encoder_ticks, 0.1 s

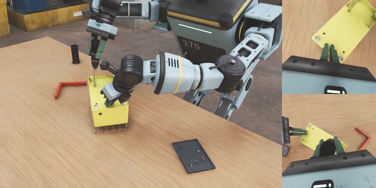R joints 125 36 -72 102 -108 94 -127, 593 -160 253, 47 4 -88, 15 -99 4, 32. L joints 111 12 -70 57 -82 75 -50, 649 -9 126, 1 -58 -82, -100 0 -1, 7. Torso joints 340. Base. Camera 1160 668 656, -61 -61 -51, -71 70 0
3465,2459,1226,3212,820,3123,604,32,3308,2183,1251,2694,1111,2899,1474,7,340,0,0,2048

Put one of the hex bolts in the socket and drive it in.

3460,2462,1220,3224,804,3115,609,0,3296,2172,1239,2675,1100,2894,1467,9,339,0,0,2048
